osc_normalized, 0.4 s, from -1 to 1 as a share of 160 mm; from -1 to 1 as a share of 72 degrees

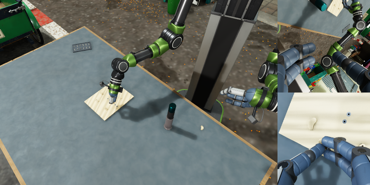R 555 -468 70, 9 -18 -98, -96 -27 -4, 0, tips 0 -7 144, 12 6 146, -12 6 146. L 549 72 415, -31 -72 -62, 28 -70 66, 26, tips 0 22 146, 12 -21 147, -12 -21 147. Base. Camera 1097 -28 992, -56 -28 -78, -44 90 0

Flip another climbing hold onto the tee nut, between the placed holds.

[-0.130, -0.194, -0.041, 0.102, 0.006, -0.298, 1.00, 0.000, 0.000, 0.000, 0.000, 0.000, 0.000, 0.000, 0.000, 0.000, 0.000, -0.002, 0.000, 0.000, 0.000, 0.000, 0.59, 0.000, 0.000, 0.000, 0.000, 0.000, 0.000, 0.000, 0.000, 0.000, 0.000, 0.000, 0.000]
